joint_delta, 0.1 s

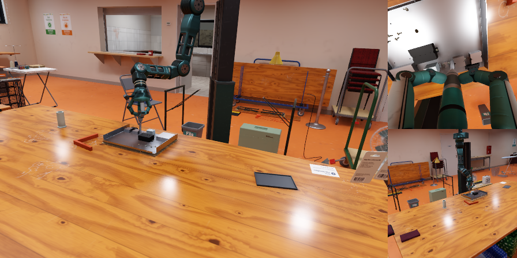R joints -31 6 90 36 -84 105, 355 231 114, 4 -3 -100, 27 -96 4, 24, tips 0 -21 134, 18 10 134, -17 10 133. Torso joints 816. Base. Camera 231 1474 494, -12 -93 -34, -99 11 5

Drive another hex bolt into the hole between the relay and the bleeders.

R500500497498501498485t501514489i486483485m507497496 B500500500
